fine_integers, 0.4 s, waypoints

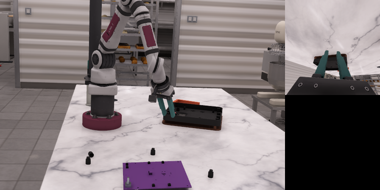R 261 -154 101, 32 42 -85, -79 62 1, 27. Camera -8 -1574 498, 11 97 -22, 99 -10 5
26132,-15351,10073,-11457,23611,3403,2743

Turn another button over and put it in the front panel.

20353,-29072,7941,-8002,25180,2121,2743
